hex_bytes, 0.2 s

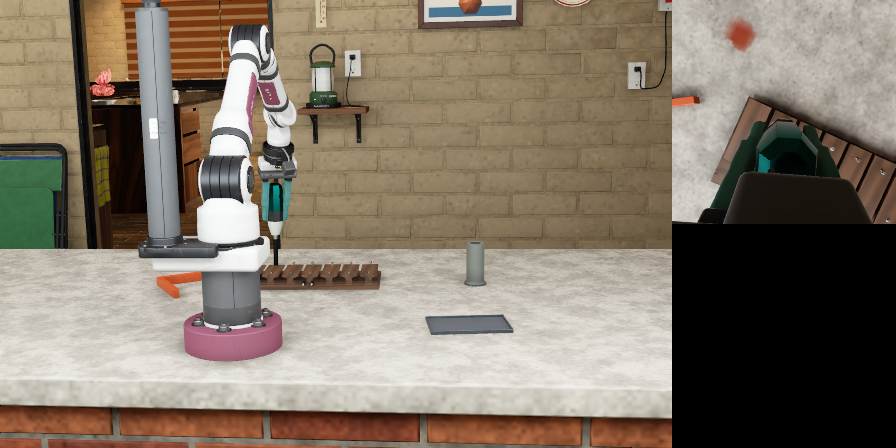R -147 342 1995, -10 95 30, 97 2 26, 34. Camera 487, 0 18 98, 100 2 0

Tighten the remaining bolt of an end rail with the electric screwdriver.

7EE80C80380B814801FEB
